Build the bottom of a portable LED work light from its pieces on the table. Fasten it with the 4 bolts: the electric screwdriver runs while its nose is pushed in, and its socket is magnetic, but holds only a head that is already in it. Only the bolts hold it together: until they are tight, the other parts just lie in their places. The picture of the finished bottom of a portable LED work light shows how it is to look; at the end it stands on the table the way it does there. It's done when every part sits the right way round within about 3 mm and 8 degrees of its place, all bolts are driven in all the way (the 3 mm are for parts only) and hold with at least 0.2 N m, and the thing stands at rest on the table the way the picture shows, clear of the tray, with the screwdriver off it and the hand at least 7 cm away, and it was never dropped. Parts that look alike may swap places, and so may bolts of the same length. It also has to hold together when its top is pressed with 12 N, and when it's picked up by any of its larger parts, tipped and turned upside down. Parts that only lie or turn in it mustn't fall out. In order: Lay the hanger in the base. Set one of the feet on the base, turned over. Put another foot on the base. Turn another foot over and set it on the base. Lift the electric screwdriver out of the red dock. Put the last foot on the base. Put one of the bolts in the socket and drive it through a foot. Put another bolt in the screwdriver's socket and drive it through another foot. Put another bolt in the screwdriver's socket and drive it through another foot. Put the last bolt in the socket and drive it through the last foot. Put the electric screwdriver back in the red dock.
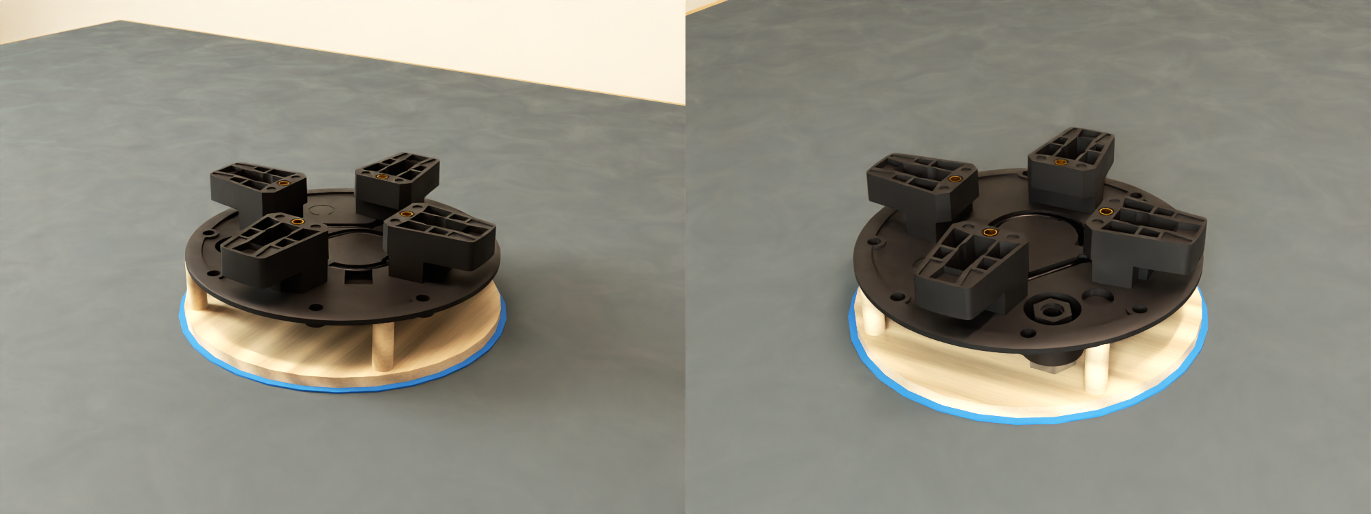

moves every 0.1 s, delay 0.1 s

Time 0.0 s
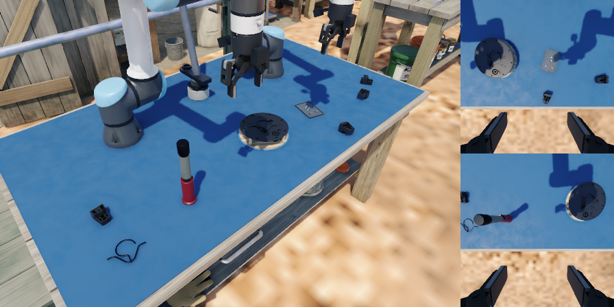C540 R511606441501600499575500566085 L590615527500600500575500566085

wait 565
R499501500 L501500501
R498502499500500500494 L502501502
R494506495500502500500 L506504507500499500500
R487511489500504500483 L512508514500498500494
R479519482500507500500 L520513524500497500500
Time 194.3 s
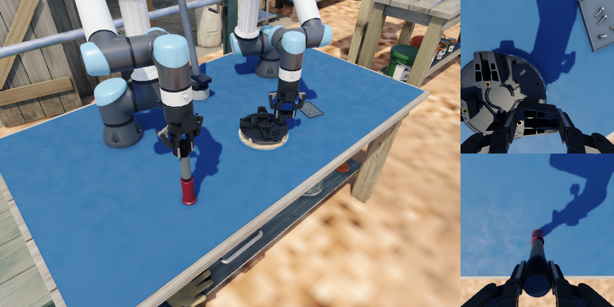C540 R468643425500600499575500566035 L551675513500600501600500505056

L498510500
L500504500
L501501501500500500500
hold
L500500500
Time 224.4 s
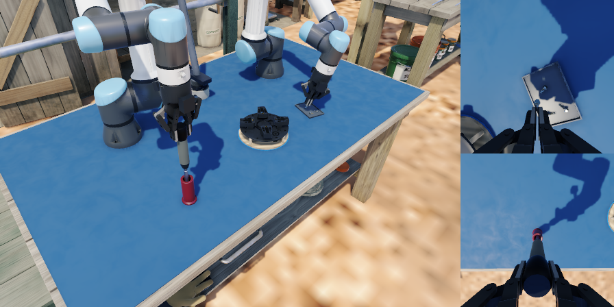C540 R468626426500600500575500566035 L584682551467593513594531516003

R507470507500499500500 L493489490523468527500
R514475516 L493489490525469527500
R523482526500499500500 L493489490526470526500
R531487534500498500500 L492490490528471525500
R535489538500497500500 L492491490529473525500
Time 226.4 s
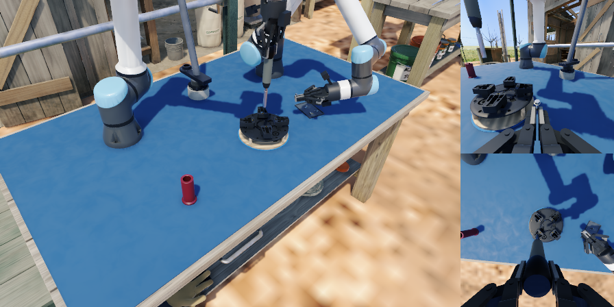C540 R536604503500600499568501573035 L570671540402519498498500600003

R535501540501502500500
R536501540500502500500
R537503541500503500500
R536504541501504499500
R534506539501504499500 L500500501
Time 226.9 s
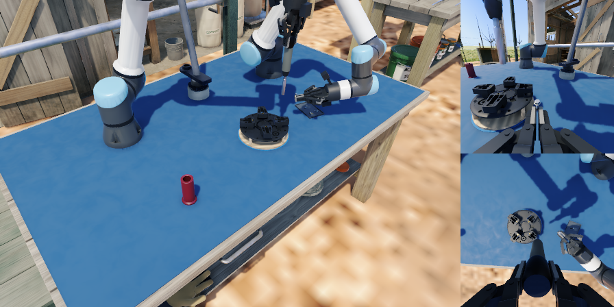C540 R555606526499600500572501570035 L570671540402519498498500600003

R530508534500503499500
R522510524500502500500
R514511515501502500500
R507507506
R503503502
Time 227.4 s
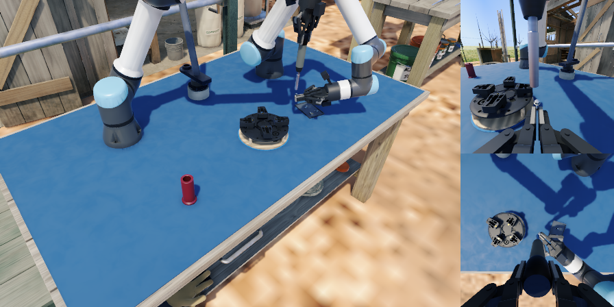C540 R568611540500600500575500566035 L570671541402519498498500600003

hold
hold
hold
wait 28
R500500499
R499502499
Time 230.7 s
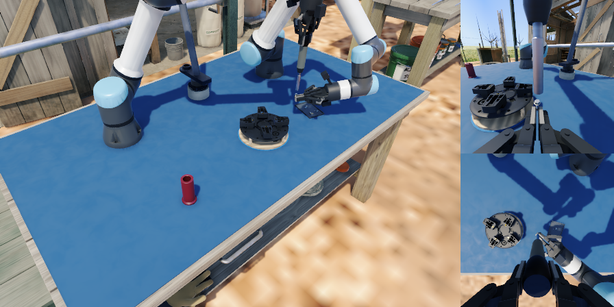C540 R568611540500600500575500566035 L570671541402519498497500600003

R499505500
R499507500
R499506500 L500499500
R500504499
R500502500
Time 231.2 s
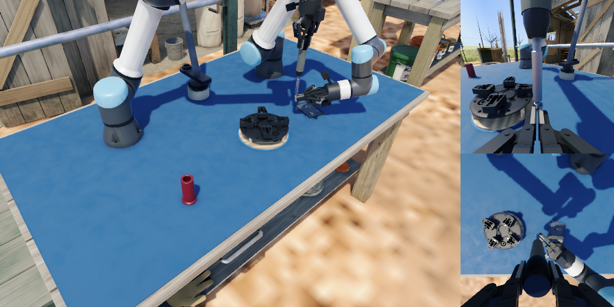C540 R568615540500600500575500566035 L570671541402519498497500600003

R500502500
hold
R500501500
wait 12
R500501500
R500502500
R500503500
R500504500
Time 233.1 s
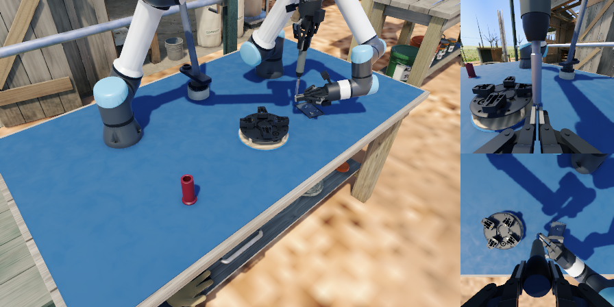C540 R568615539500600500575500566035 L570671541402520498498500600003

R500504500 L500499500500500501500
hold
R500503500
hold
R500503499
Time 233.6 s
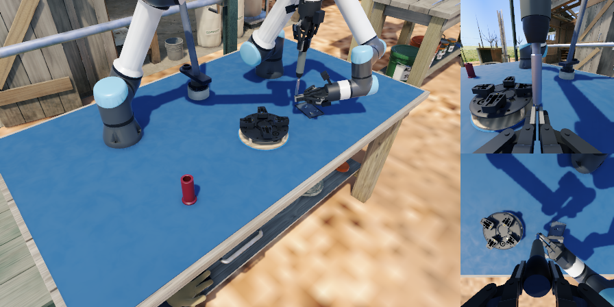C540 R568616540500600500575499566035 L570671541402519498498500600003

R500503500
R500503500
R500503500
hold
R500503499
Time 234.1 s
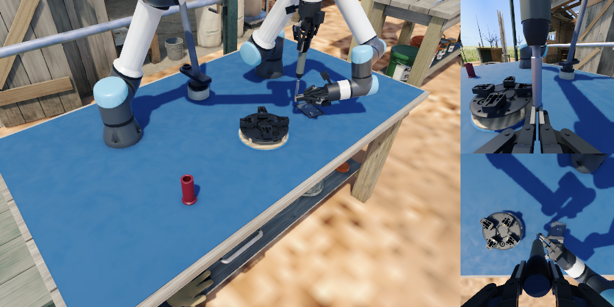C540 R568617539500600501575500566035 L570671541402520498498500600003

R500503500
R500503500
R500503500
hold
hold
